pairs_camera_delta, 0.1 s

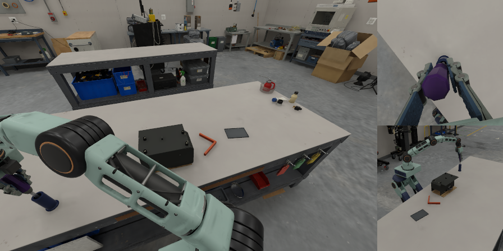R -619 224 519, -26 73 63, 6 -64 76, 27. Base. Camera 691, 0 -76 -65

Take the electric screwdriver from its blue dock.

position x=+1 y=-30 z=-26 rotation rx=+0.0 ry=+0.0 rz=-0.1 grip=-27 | base forward=+0 left=+0 turn_left=+0.0
